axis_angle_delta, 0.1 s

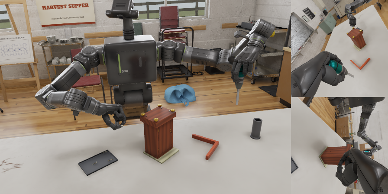R 499 -81 162, 41 50 -77, -69 71 10, 0, tips 18 41 106, 19 53 107, 6 45 63, -11 43 56, -22 42 51. L 464 434 319, 3 -4 -100, -52 85 -5, 28, tips 16 -28 124, 23 -70 126, 7 -71 125, -10 -43 56, -22 -42 51. Base. Camera 1332 -71 654, -91 10 -40, 13 99 -5

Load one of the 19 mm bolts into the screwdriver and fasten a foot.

right position: -0.1 2.3 2.0; rotation: 0.67 -0.71 0.23 8.9; thumb: 0.1 0.5 -0.2; index: 0.1 -0.5 -0.3; middle: 0.0 0.0 0.0; ring: 0.0 0.0 0.0; little: 0.1 0.0 0.0
left position: 0.3 -4.9 1.8; rotation: -0.13 -0.03 -0.99 4.0; gripper: 1.2; thumb: 0.1 -1.6 -0.5; index: -0.1 0.7 -0.2; middle: 0.0 0.9 -0.3; ring: 0.0 0.0 0.0; little: 0.0 0.0 0.0
base: 0.0 0.0 0.0
